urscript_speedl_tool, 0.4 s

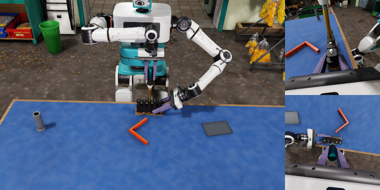R 49 828 1154, 0 100 0, -100 0 1, 30. L 82 1054 1152, -84 55 1, 1 0 100, 41. Base. Camera 1082, 1 64 77, 100 -1 0

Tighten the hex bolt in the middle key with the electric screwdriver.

speedl(in_tool([0.001, 0.002, 0.005, 0.00, 0.00, 0.00]), a=5) # right
rq_move(254) # right
speedl(in_tool([0.000, 0.000, 0.000, 0.00, 0.00, 0.00]), a=5) # left
rq_move(254) # left
set_base([0.000, 0.000, 0.000])
